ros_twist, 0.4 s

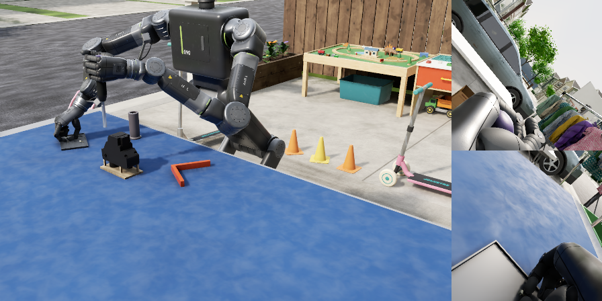R 518 -259 760, 12 -2 -99, 97 -19 12, 0, tips 18 37 106, 18 58 108, 6 44 74, -10 40 66, -21 39 60. L 586 14 1126, 44 -89 12, -88 -46 -12, 0, tips 36 -63 103, 20 -36 70, 6 -34 69, -9 -31 65, -22 -31 60. Base. Camera 1397 1328 1423, -69 -62 -38, -66 75 0

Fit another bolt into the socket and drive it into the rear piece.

right_twist: {linear: {x: 0.001, y: 0.001, z: -0.008}, angular: {x: 0.00, y: 0.00, z: -0.02}}
right_gripper: {position: 0.000}
right_thumb: {thumb_x: 0.000, thumb_y: 0.000, thumb_z: 0.000}
right_index: {index_x: 0.000, index_y: 0.000, index_z: 0.000}
right_middle: {middle_x: 0.000, middle_y: 0.000, middle_z: 0.000}
right_ring: {ring_x: 0.000, ring_y: 0.000, ring_z: 0.000}
right_little: {little_x: 0.000, little_y: 0.000, little_z: 0.000}
left_twist: {linear: {x: 0.000, y: 0.000, z: 0.000}, angular: {x: 0.00, y: 0.00, z: 0.00}}
left_gripper: {position: 0.000}
left_thumb: {thumb_x: 0.000, thumb_y: 0.000, thumb_z: 0.000}
left_index: {index_x: 0.000, index_y: 0.000, index_z: 0.000}
left_middle: {middle_x: -0.001, middle_y: 0.002, middle_z: -0.002}
left_ring: {ring_x: 0.000, ring_y: 0.000, ring_z: 0.000}
left_little: {little_x: 0.000, little_y: 0.000, little_z: 0.000}
cmd_vel: {linear: {x: 0.000, y: 0.000}, angular: {z: 0.000}}
